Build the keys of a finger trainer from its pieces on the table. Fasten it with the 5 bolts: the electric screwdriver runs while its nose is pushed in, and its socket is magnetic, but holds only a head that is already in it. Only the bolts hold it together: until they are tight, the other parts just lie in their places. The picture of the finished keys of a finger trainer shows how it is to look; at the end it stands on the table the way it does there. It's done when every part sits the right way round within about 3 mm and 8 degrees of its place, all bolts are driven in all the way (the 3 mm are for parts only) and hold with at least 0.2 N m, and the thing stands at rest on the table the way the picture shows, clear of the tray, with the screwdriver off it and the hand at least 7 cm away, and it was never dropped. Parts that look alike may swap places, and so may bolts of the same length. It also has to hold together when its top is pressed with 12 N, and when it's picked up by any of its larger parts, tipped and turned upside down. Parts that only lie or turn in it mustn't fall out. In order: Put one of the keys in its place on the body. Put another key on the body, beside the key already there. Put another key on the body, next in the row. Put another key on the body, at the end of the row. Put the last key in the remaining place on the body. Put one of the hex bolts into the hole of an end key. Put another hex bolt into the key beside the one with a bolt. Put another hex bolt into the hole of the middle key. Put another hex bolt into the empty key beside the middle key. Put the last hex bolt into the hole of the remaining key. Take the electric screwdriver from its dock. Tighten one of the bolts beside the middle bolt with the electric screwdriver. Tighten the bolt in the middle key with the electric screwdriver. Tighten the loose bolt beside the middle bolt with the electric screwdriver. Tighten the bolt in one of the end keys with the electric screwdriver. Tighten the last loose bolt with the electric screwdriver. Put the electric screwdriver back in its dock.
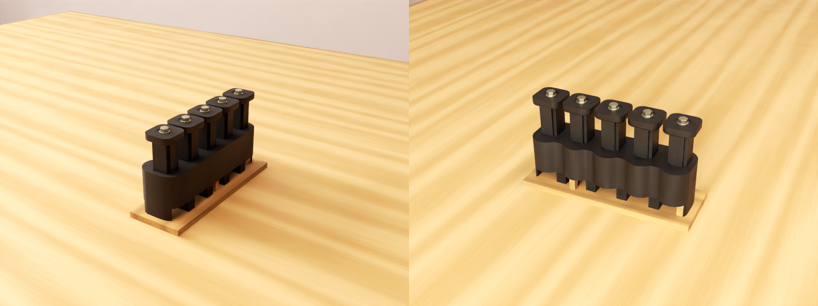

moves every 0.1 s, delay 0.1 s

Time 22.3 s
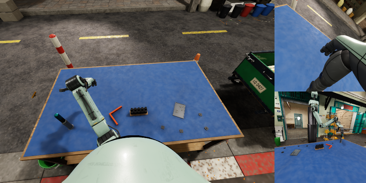C553 R411671378500600500489500599115t519487648i527625649m505626650r484626645e465651287

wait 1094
Ri499500500m500496500
Ri497500500m500472496r500482501
Ri494500500m501440475r500449490
Ri494500499m502439453r502427457
Rm502461450r503444438
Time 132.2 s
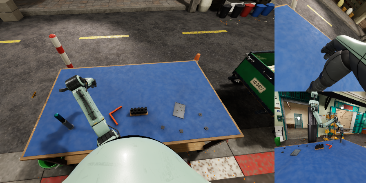C553 R411671378500600500489500599103t519487648i524625649m505593644r484603646e465651287

Rm502485469r503476448
Ri499504499m501496489r501497475
Rm501498493r500501492
hold
